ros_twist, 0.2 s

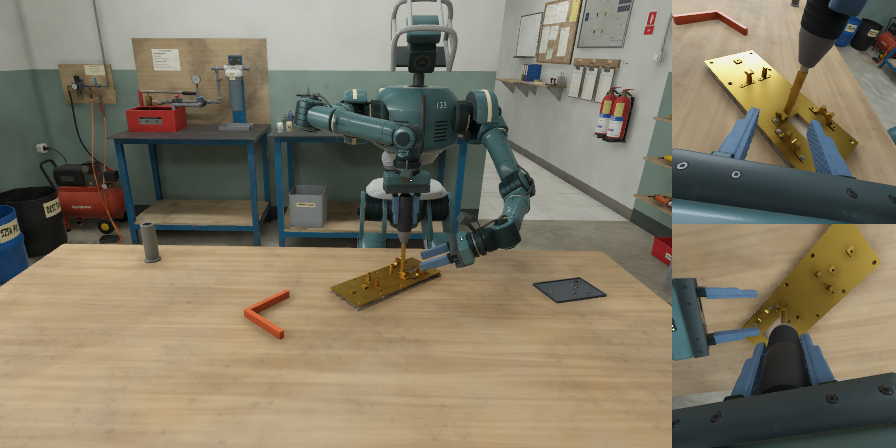R 512 -99 942, 3 1 -100, 5 -100 -1, 37. L 535 -42 833, -18 -88 -44, -98 20 0, 56. Base. Camera 1585 -283 1347, -93 1 -37, 0 100 0

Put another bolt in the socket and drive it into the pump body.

right_twist: {linear: {x: 0.000, y: 0.000, z: 0.000}, angular: {x: 0.00, y: 0.00, z: 0.00}}
right_gripper: {position: 0.027}
left_twist: {linear: {x: 0.000, y: 0.000, z: 0.000}, angular: {x: 0.00, y: 0.00, z: 0.00}}
left_gripper: {position: 0.056}
cmd_vel: {linear: {x: 0.000, y: 0.000}, angular: {z: 0.00}}
